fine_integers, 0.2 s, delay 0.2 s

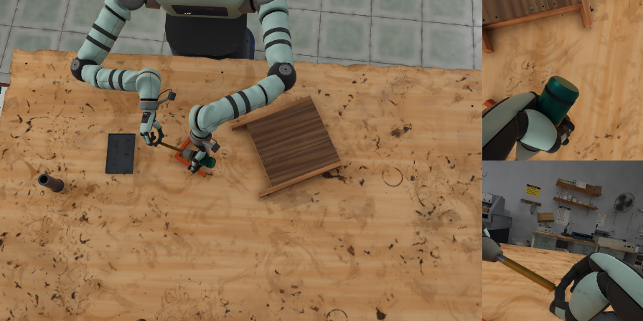R 645 -106 121, 54 40 -73, 81 -48 33, 0, tips 15 33 90, 16 43 91, 6 37 58. L 732 12 147, 78 -48 -41, 29 -31 91, 0, tips 15 -43 99, 19 -44 104, 4 -34 99. Base. Camera 1035 175 1466, -25 -1 -97, -5 100 1
64520,-10639,12050,-24163,-15756,-11254,0,1512,3312,9018,1617,4261,9109,557,3675,5838,73221,1193,14735,18627,9026,7191,0,1454,-4331,9888,1949,-4436,10400,427,-3432,9948,0,0,0

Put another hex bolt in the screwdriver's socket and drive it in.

64677,-10586,11870,-24165,-15758,-11268,44,1574,3434,8957,1688,3996,8996,554,3679,5834,73180,1185,14792,18656,9044,7170,0,2514,-5818,8997,1563,-2548,9395,424,-3372,9925,1,1,0
